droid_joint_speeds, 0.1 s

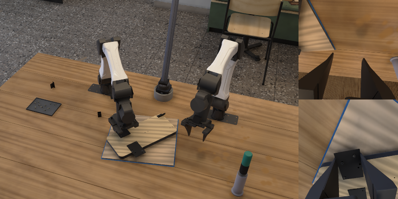R joints 37 23 96 61 90 -14, 328 -115 38, 1 0 -100, -78 63 -1, 50. L joints 11 -12 120 47 90 1, 334 245 107, 42 -9 -91, 18 98 -1, 63. Camera 1355 363 1150, -73 -24 -64, -32 95 1

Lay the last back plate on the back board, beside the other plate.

[0.00, 0.02, 0.00, 0.00, 0.00, 0.00, 0.46, 0.00, 0.00, 0.00, 0.00, 0.00, 0.00, 0.16]
